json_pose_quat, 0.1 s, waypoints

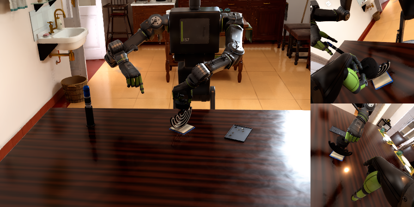R 475 -290 217, -5 5 -100, 70 71 0, 71, tips 15 -13 123, 15 103 124, 6 44 74, -10 40 66, -21 39 59. L 504 -57 150, -7 -3 -100, 57 82 -7, 5, tips 18 -32 106, 18 -61 107, 6 -44 74, -10 -40 66, -21 -39 59. Base. Camera 2046 0 828, -91 -11 -40, -11 99 -4
{"right": {"position": [0.475, -0.290, 0.217], "rotation": [0.032, -0.378, -0.925, -0.014], "gripper": 0.071, "thumb": [0.015, -0.013, 0.123], "index": [0.015, 0.103, 0.124], "middle": [0.006, 0.044, 0.074], "ring": [-0.010, 0.040, 0.066], "little": [-0.021, 0.039, 0.059]}, "left": {"position": [0.504, -0.057, 0.150], "rotation": [0.028, -0.297, -0.954, 0.027], "gripper": 0.005, "thumb": [0.018, -0.032, 0.106], "index": [0.018, -0.061, 0.107], "middle": [0.006, -0.044, 0.074], "ring": [-0.010, -0.040, 0.066], "little": [-0.021, -0.039, 0.059]}, "base": [0.000, 0.000, 0.000]}

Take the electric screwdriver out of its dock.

{"right": {"rotation": [0.032, -0.372, -0.927, -0.013], "thumb": [0.015, -0.012, 0.123], "index": [0.015, 0.106, 0.124], "ring": [-0.010, 0.040, 0.065]}, "left": {"position": [0.505, -0.057, 0.156], "rotation": [0.029, -0.298, -0.954, 0.028], "thumb": [0.018, -0.033, 0.106], "index": [0.017, -0.061, 0.107], "middle": [0.006, -0.044, 0.075], "little": [-0.021, -0.039, 0.058]}}
